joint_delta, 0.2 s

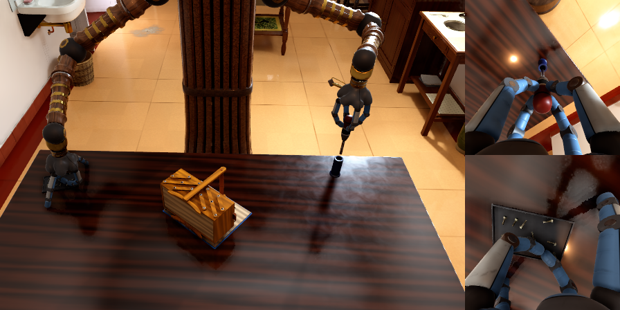R joints 85 59 -106 82 55 -74 -63, 536 -628 766, -3 -8 -100, 32 94 -9, 0, tips 0 -9 163, 132 0 168, 0 10 162, -132 0 168. L joints 98 71 -93 123 72 -98 25, 456 537 1043, 0 1 -100, -100 -3 0, 28, tips 0 23 178, 23 0 178, 1 -25 178, -25 -1 178. Torso joints 455. Base. Camera 1720 48 1982, -75 2 -66, 1 100 2

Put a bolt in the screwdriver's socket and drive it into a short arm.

R513501506493518507473500t500501499i500500500m500498499r501500500 L500501501501501499501485t496475485i466499477m498543469r542497469 B500500500
